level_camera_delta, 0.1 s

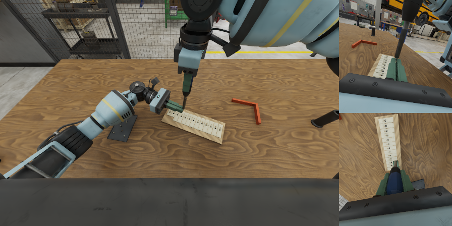R 58 247 287, 0 100 0, -29 0 -96, 28. L 48 387 292, 91 10 -41, -41 0 -91, 2. Base. Head 0 55. Camera 1261, 0 82 57, 100 0 0

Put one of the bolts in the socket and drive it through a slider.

R500506499500500500472 L500499500500500500503 B500500500
